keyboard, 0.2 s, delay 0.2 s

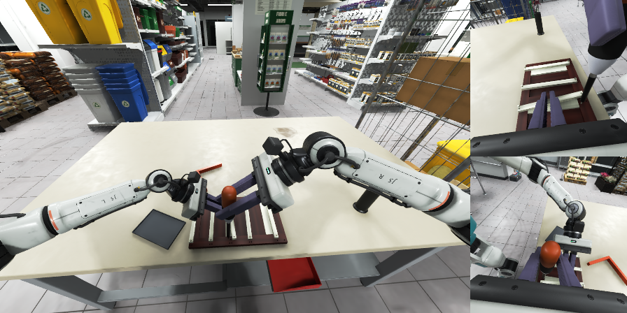R -32 339 233, -77 64 -5, -7 -2 100, 35. L -15 487 315, 76 64 5, 7 1 -100, 8. Base. Head -4 38. Camera 531, 0 61 79, 100 0 0

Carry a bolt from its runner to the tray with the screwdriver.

R> x35
